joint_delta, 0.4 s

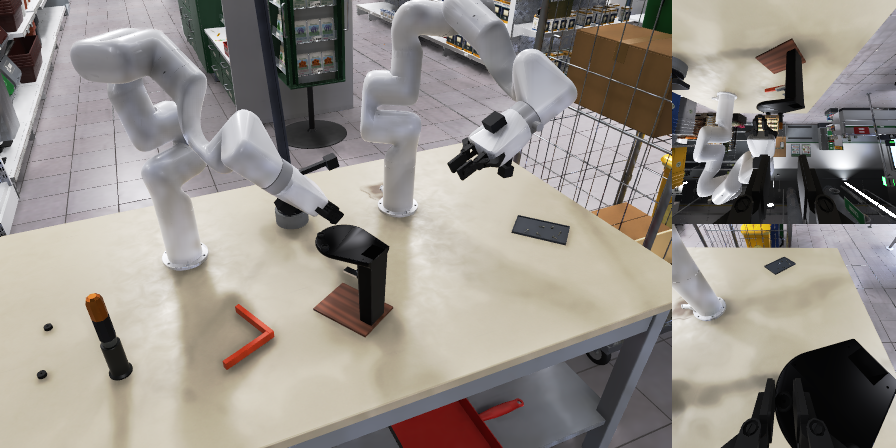R joints 40 -19 -5 145 58 41 -96, 364 -5 244, 0 71 -71, 100 0 0, 18. L joints 35 -16 -53 124 44 87 -115, 446 279 340, 0 -86 -50, 100 0 0, 28. Camera 1282 -328 856, -78 29 -55, 36 93 -3

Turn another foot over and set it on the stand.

R501503499502505497494495 L500500500499500500502500
